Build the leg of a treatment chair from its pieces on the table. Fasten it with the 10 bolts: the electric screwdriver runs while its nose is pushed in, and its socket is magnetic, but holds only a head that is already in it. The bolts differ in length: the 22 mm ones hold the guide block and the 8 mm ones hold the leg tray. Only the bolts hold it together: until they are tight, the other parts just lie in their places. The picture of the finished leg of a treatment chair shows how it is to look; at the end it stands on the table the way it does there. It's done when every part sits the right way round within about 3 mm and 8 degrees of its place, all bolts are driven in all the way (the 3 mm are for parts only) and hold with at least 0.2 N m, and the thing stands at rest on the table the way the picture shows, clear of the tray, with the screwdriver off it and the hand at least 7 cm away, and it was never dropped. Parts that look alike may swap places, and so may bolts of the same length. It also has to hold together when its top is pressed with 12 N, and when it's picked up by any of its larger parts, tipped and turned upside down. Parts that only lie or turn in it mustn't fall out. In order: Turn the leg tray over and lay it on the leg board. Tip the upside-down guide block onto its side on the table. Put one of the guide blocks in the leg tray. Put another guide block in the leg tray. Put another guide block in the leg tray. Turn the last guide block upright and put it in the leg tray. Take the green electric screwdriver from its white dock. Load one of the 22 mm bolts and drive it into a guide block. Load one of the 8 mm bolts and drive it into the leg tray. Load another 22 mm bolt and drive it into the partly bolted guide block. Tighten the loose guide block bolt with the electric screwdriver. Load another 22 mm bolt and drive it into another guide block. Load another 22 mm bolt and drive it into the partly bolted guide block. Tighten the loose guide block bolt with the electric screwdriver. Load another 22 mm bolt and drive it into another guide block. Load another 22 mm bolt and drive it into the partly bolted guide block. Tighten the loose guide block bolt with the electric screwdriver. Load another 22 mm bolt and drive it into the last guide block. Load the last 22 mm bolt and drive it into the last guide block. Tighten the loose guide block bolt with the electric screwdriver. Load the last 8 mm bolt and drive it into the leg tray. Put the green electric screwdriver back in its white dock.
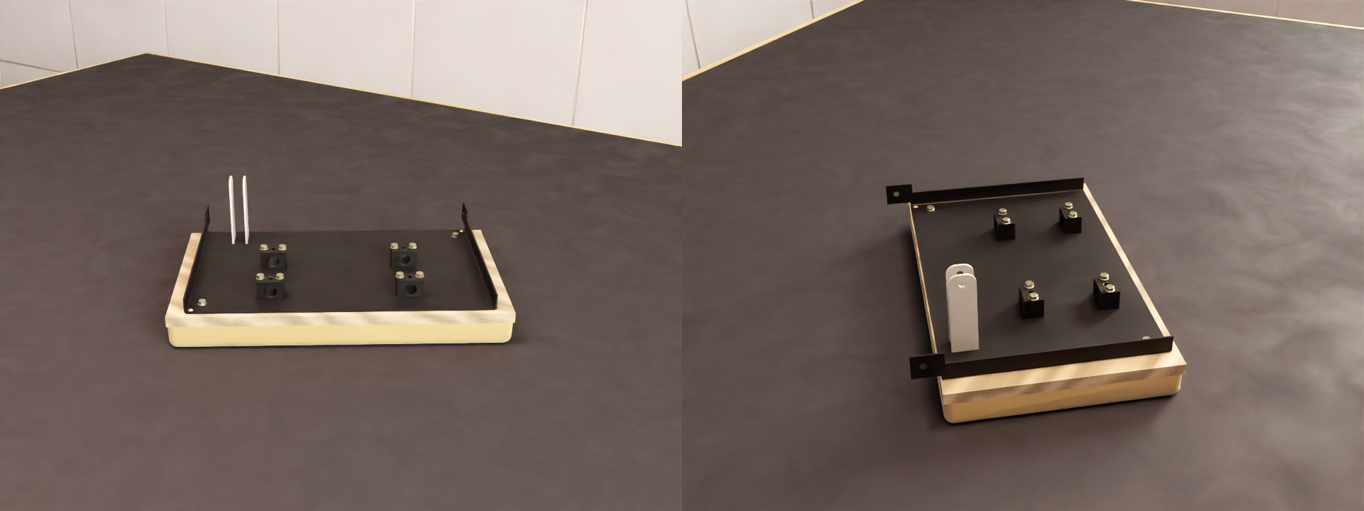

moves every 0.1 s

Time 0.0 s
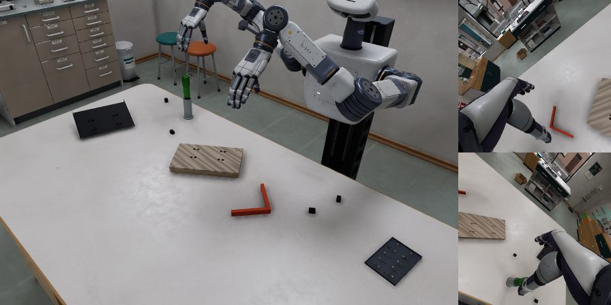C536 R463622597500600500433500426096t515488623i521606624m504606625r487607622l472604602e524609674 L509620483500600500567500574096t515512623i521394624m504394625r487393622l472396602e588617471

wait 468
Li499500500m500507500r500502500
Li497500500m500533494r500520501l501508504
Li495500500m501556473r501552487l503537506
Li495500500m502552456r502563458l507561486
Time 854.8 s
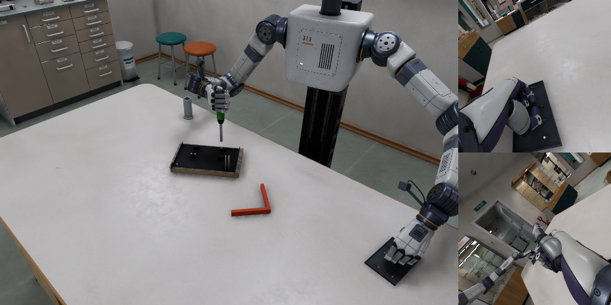C536 R503646531595496470469497405000t554600578i523534562m505530565r489533571l472543575e500683636 L615713413482597516567500575001t517465606i519441608m506456574r490460566l479461560e680646490

L498509501
L499507501
L500505500
L501503500
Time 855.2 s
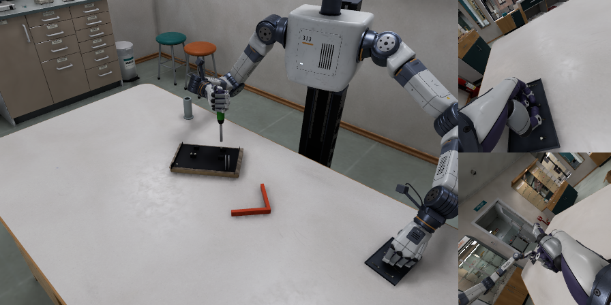C536 R503646531595496470469497405000t554600578i523534562m505530565r489533571l472543575e500683636 L614716413482597516566500575001t517465606i519441608m506456574r490460566l479461560e679647491

hold
hold
L500500500
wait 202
L500501500
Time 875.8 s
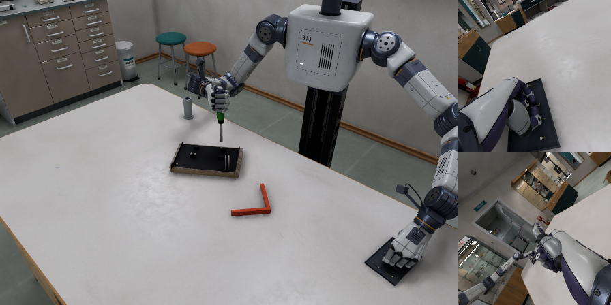C536 R503646531595496470469497405000t554600578i523534562m505530565r489533571l472543575e500683636 L614716413482597516566500575001t517465606i519441608m506456574r490460566l479461560e678647491

L500502500
L500502501
L500502501t500495500i500505500
hold
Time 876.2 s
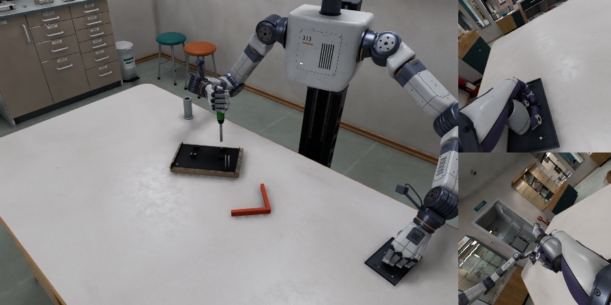C536 R503646531595496470469497405000t554600578i523534562m505530565r489533571l472543575e500683636 L614717413482597516566501575000t517464606i519442608m506456574r490460566l479461560e678647491

L501502500i500505500
Lt500497500i500504499
Lt500497500i500503500
L500503500t500500499i500501499
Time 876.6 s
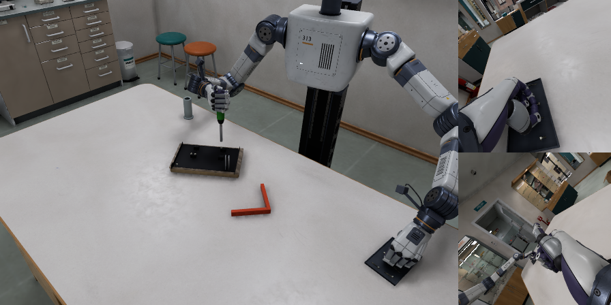C536 R503646531595496470469497405000t554600578i523534562m505530565r489533571l472543575e500683636 L614716413482597516566501575000t518460606i519447608m506456574r490460566l479461560e678647491

L500503500t501498498i501503498m500500498r500499498l500500498
Lm500500497r500500497
Li500504499m500500497l501500497
Lt500498499i500503499m500500497r500500497
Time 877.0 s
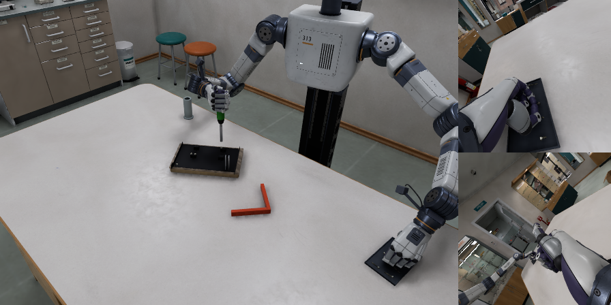C536 R503646531595496470469497405000t554600578i523534562m505530565r489533571l472543575e500683636 L614717413482597516566501575000t518460605i519447607m506456572r490460564l479461557e678648491

Lm500500497r500500497l501500498
Lt500497499m500500497l500500498
Lm500500497r500499498
Ll500499498
Lm500500498r500499499
Lr499499499
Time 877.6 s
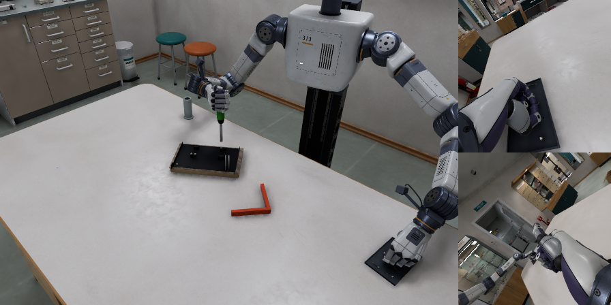C536 R503646531595496470469497405000t554600578i523534562m505530565r489533571l472543575e500683636 L614717413482597515566501575000t518460606i519447607m507456567r490459560l479460554e678648491

hold
Le493522509
L501500501
L501497501i501503498r500500499
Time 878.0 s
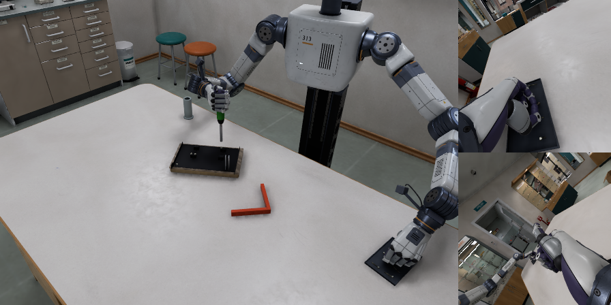C536 R503646531595496470469497405000t554600578i523534562m505530565r489533571l472543575e500683636 L614717413482597516566500575000t518460606i519447608m507456566r490458560l479459554e677653493

L501491500
L500485500
L500485500t500496498i501504498m500500499r500499499l500499499
L500490500m500499498r500499498
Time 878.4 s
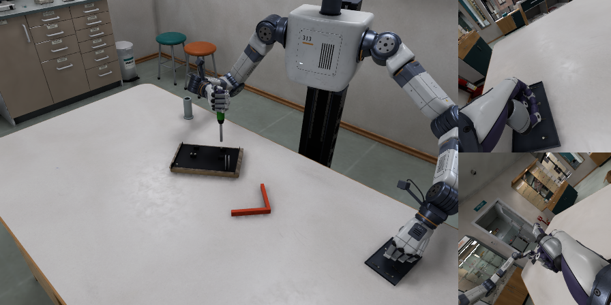C536 R503646531595496470469497405000t554600578i523534562m505530565r489533571l472543575e500683636 L614712413482597516567500575000t518460606i520447608m507456566r490458559l479459553e678651493

Lm500499497l500499498
Lr500499498
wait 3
Lr500500499
hold
hold
Lm500500499
hold
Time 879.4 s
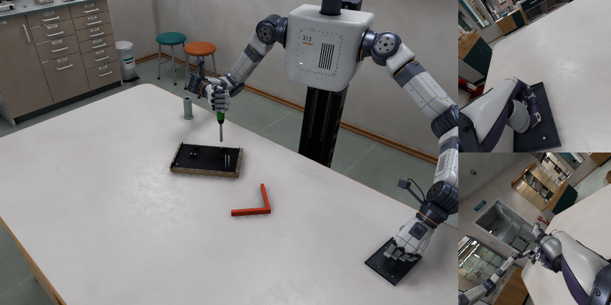C536 R503646531595496470469497405000t554600578i523534562m505530565r489533571l472543575e500683636 L614711413482597516566500575000t518460606i520447608m507455563r490457556l478458551e679651493

hold
hold
R500498499 L499497501
R500495497 L497491503501499501500
R500493492501502500500 L493483506502497502500
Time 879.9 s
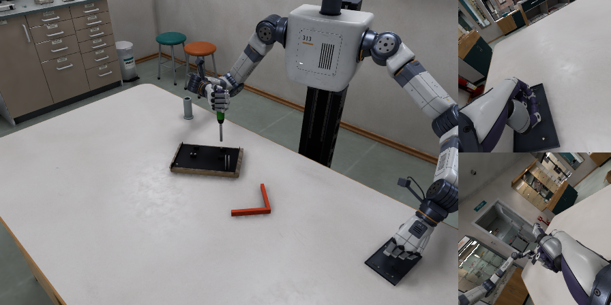C536 R503645530595496469469497405000t554600578i523534562m505530565r489533571l472543575e499682636 L613709414481597516566500575000t518460606i520447608m507455562r490457556l478458551e679650493

R499493484502504497500 L487475510502494503500
R498495474504506494500 L482468514502492505500t501496498
R498499464505508491500 L478461518503491506500
R498502458505509489500 L475460520503490507500
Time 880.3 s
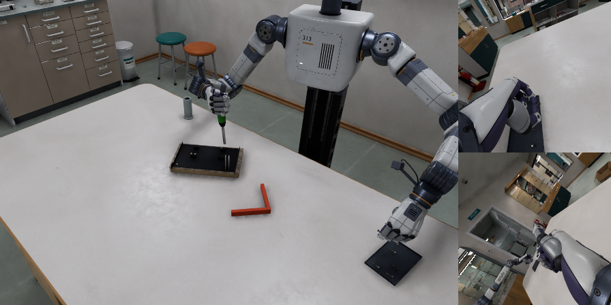C536 R503643519592489461462505408000t554600578i523534562m505530565r489533571l472543575e497683631 L606696419473595517557502582000t518460606i520447608m507455562r490457556l478458551e684646494

R498505457505509488500 L475463520503490507500
R498505461505509489500 L477471519502490508500
R498505468505508491500 L481479515501491507500
R498504474504507492500 L484486513501493507500
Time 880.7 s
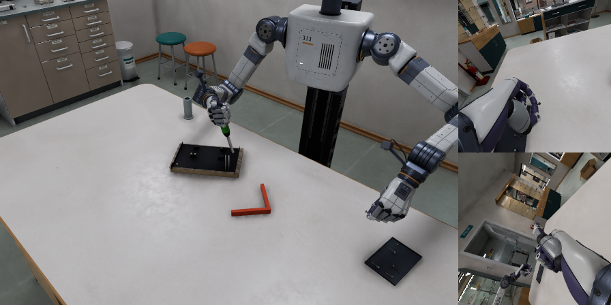C536 R502644506585479452455515412000t554600578i523534562m505530565r489533571l472543575e498685622 L598686426464592515547504588000t518460606i520447608m507455562r490457556l478458551e688643496

R499504477504506493500 L486489511500494506500
R500504479504505494500 L487492510500494506500
R499503481503504495500 L488493510500494505500
R499503483503504496500 L488494510500494505500
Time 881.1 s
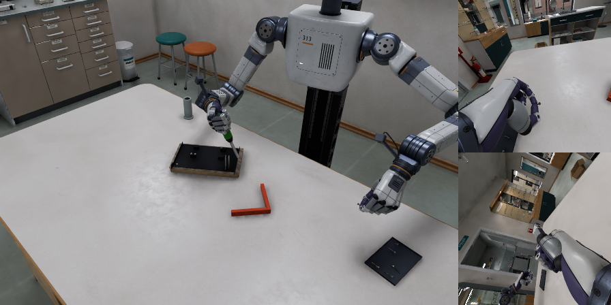C536 R501646496580473446451523416000t554600578i523534562m505530565r489533571l472543575e498686616 L592682430455588511538508592000t518460606i520447608m507455562r490457556l478458551e689643497

R499502485502504496500 L489497509500495504500
R500502487502503496500 L489498509500495504500
R499502487502503496500 L490498508500496504500
R500502487503503496500 L490499508500496503500e500504502
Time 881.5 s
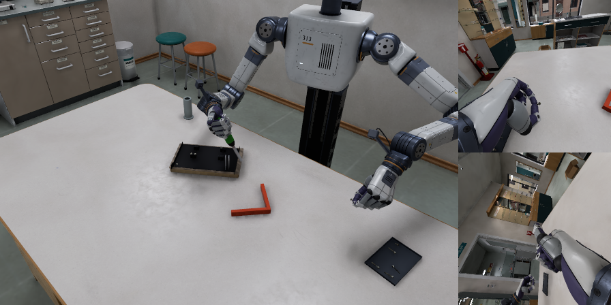C536 R500647491576470442449528419000t554600578i523534562m505530565r489533571l472543575e499686613 L587681433449586508532510594000t518460606i520447608m507455562r490457556l478458551e689645498

R500502488503503496500 L491499508500496503500
R500502488502503497500 L491499508500495503500
R500502489502503497500 L491499507500495504500
R499501489502503497500 L491500507499496503500
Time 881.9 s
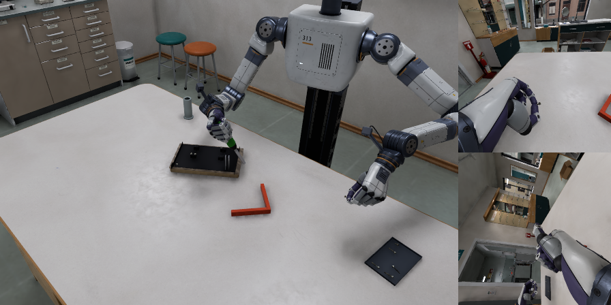C536 R500648486572468438447533422000t554600578i523534562m505530565r489533571l472543575e500686609 L584681436445584505525511596000t518460606i520447608m507455562r490457556l478458551e688648499

R499501489502503496500 L492500507499496503500
R499501489502503497500 L492499508500496503500
R500501489502502497500 L492499508500496503500
R500501489502502497500 L491499507500496503500
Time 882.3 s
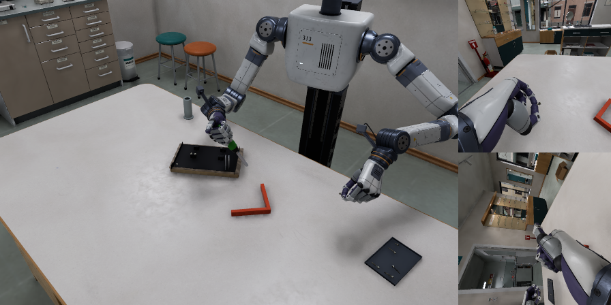C536 R500648481568466435446537424000t554600578i523534562m505530565r489533571l472543575e501687606 L580680439442582501520513597000t518460606i520447608m507455562r490457556l478458551e687652500

R500501489502502496500 L491500507500496503500
R500501489502503497500 L491499507500496503500
R500501489502503497500 L492499507500496503500t502496498
R500501489502503497500 L492500507500496503500
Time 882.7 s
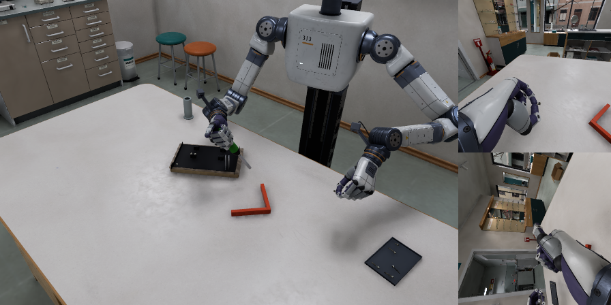C536 R499649477565465433446540426000t554600578i523534562m505530565r489533571l472543575e503687602 L577680441439579498514513598000t518460606i520447608m507455562r490457556l478458551e685656502

R500501489502502497500 L491500507499496503500
R500501489502502497500 L491500507499496502500t501496498
R500502489502502497500 L491500507500496502500
R500502489502503496500 L492501507500496503500
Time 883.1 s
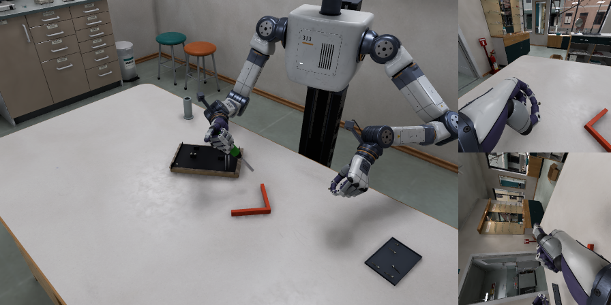C536 R499649473561463430445544429000t554600578i523534562m505530565r489533571l472543575e505688598 L574680443437577494509514599000t519460606i520447608m507455562r490457556l478458551e682661504

R500501489502503496500 L491502507500496503500
R500501489502503496500 L491502507500496503500e491512505
R500502488502503497500 L491502508500496503500
R500502488502503497500e502499490 L491502508500495503500
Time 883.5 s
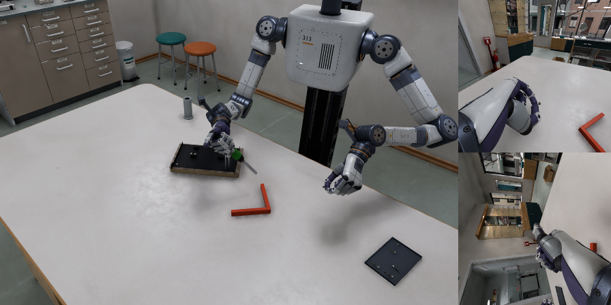C536 R499650468557462427445548432000t554600578i523534562m505530565r489533571l472543575e508688594 L570681446434575491503514599000t519460606i520447608m507455562r490457556l478458551e678666506

R500501487502503496500 L491503508499495503500
R499502487502502496500e499497491 L491503507499495503500
R500502487502502496500e501497490 L491504507500496503500
R500502487503503496500e501497490 L491505508500496503500
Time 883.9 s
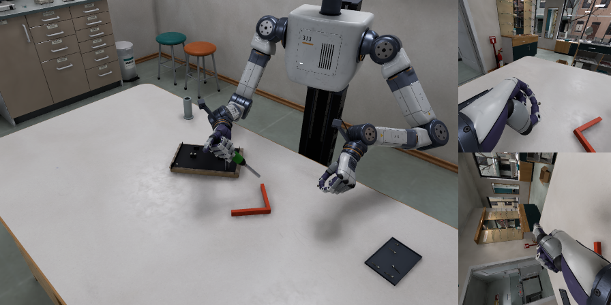C536 R498651463552460424446553435000t554600578i523534562m505530565r489533571l472543575e508687590 L566682449432572486495515599000t519460606i520447608m507455562r490457556l478458551e674672509

R500502487503503496500 L490506508500495503500
R500501486502503496500e505498488 L490507508499495503500
R500501486502503496500 L490508508499495503500
R500501486502503495500e505498488 L490509508499495502500
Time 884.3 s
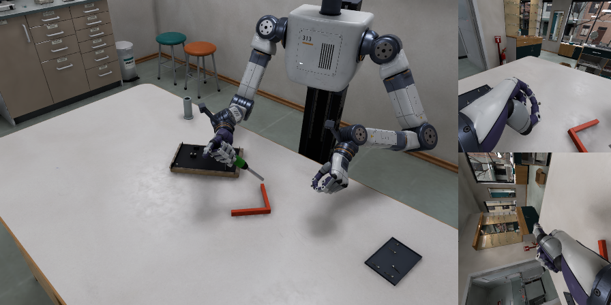C536 R498652457547459421446557438000t554600578i523534562m505530565r489533571l472543575e510686586 L562685452430569481488515598000t519460606i520447608m507455562r490457556l478458551e668678514

R500502487503503495500 L490509508500495503500
R501502487503503496500e505498489 L491510508500495503500
R502502488502503497500 L491512509499495503500
R504503489502503497500e505498492 L491513509499494503500e486512516
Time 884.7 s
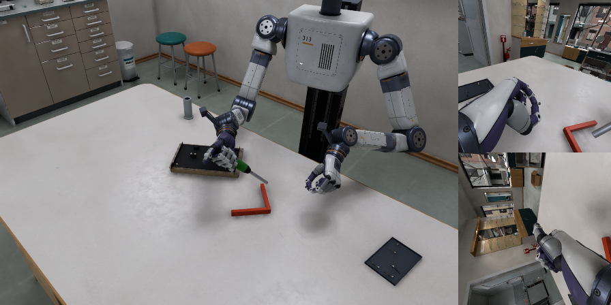C536 R498653452542459419447561442000t554600578i523534562m505530565r489533571l472543575e512685581 L558689454429566475481515597000t519460606i520447608m507455562r490457556l478458551e663684520

R504504491502502497500 L490515509499494503500
R504504491502502497500 L489515509499494503500
R504504492502502497500e506499493 L488515509499494503500
R504503493501502497500 L488514508499494503500
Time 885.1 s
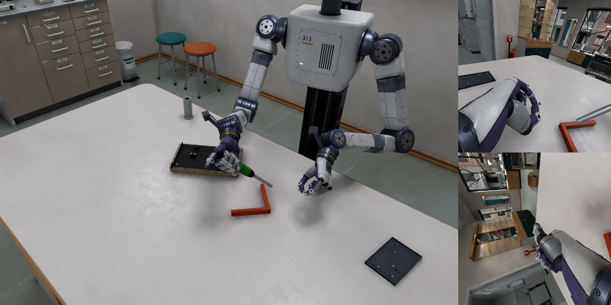C536 R500655449538459417447564444000t554600578i523534562m505530565r489533571l472543575e514685578 L555694457429563470473515595000t519460606i520447608m507455562r490457556l478458551e657689527

R504504494501502497500e502499496 L488515508499494503500
R505504494 L487516509499495503500
R506504495502501499500 L487515509499494503500
R506504497501501499500 L486513508499494502500
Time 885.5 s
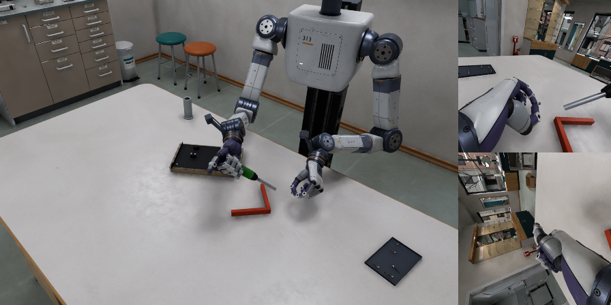C536 R502656446535459416448566446000t554600578i523534562m505530565r489533571l472543575e515685577 L549700460429559463464515592000t519460606i520447608m507455562r490457556l478458551e649693535

R506505499 L485511508500495502500e481505511
R504504500 L486509506500496502500e487502501
L489503504e492499494
R501500500 L492499501e495498492
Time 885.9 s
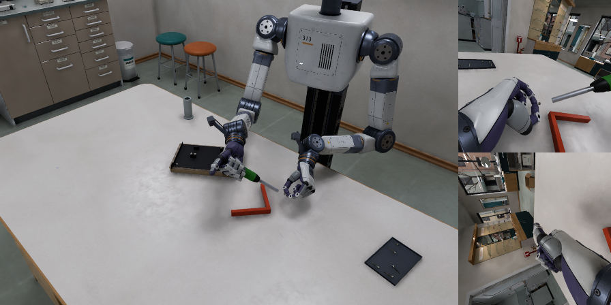C536 R503658446535459416448566446000t554600578i523534562m505530565r489533571l472543575e518685577 L544703462429558459460515590000t519460606i520447608m507455562r490457556l478458551e644694537

hold
hold
L500500501
hold
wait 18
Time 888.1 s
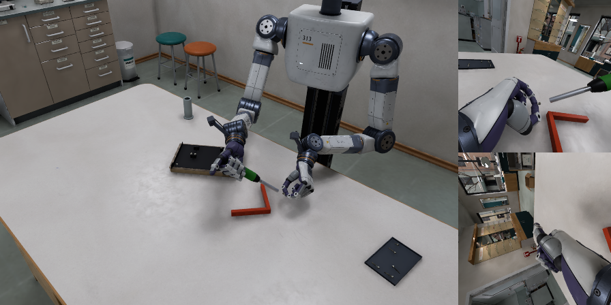C536 R503658446535459416448566446000t554600578i523534562m505530565r489533571l472543575e518685577 L543703462429558459460515591000t519460606i520447608m507455562r490457556l478458551e643694536

L499499500499498500500e498500498
L493496499494494500500e490500496
L488493498490492501500e484499493
L488493498e487498490
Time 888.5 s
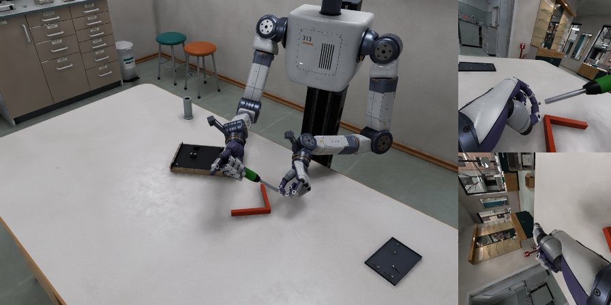C536 R503658446535459416448566446000t554600578i523534562m505530565r489533571l472543575e518685577 L541701462432555452455520587000t519460606i520447608m507455562r490457556l478458551e640693534

L493495499e494498489
L497496500e499497489
L498497501
L498498501e500498494
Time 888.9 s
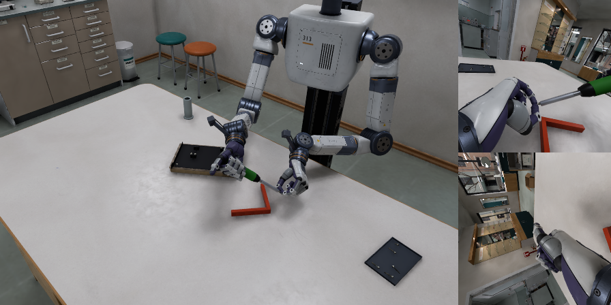C536 R503658446535459416448566446000t554600578i523534562m505530565r489533571l472543575e518685577 L539699461432553449453522585000t519460606i520447608m507455562r490457556l478458551e638692530

L498500501499500499500
L499500501498501499500
L500500501497503498500
L501499500496506496500e508499499
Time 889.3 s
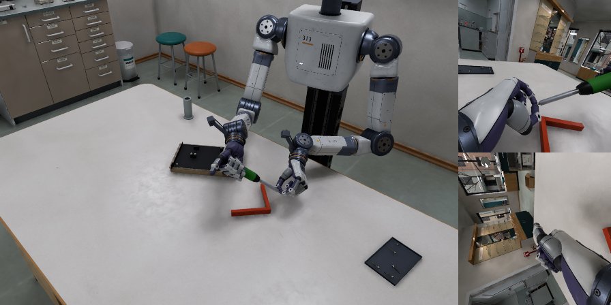C536 R503658446535459416448566446000t554600578i523534562m505530565r489533571l472543575e518685577 L539699462432553449455525586000t519460606i520447608m507455562r490457556l478458551e639692529

L501499498495507495500
L501498498495507495500
L500499498496506496500
L500499499497504498500
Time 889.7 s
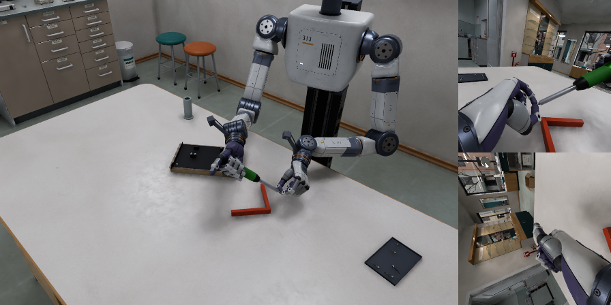C536 R503658446535459416448566446000t554600578i523534562m505530565r489533571l472543575e518685577 L539699461431555452465533588000t519460606i520447608m507455562r490457556l478458551e642691527

hold
hold
L501500500
L503501500
L504503500t500496498
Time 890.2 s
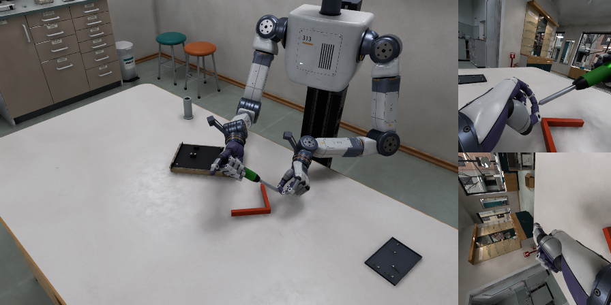C536 R503658446535459416448566446000t554600578i523534562m505530565r489533571l472543575e518685577 L539699461431554452466534588000t519460606i520447608m507455562r490457556l478458551e644691527

L504503501
L504503501
hold
hold
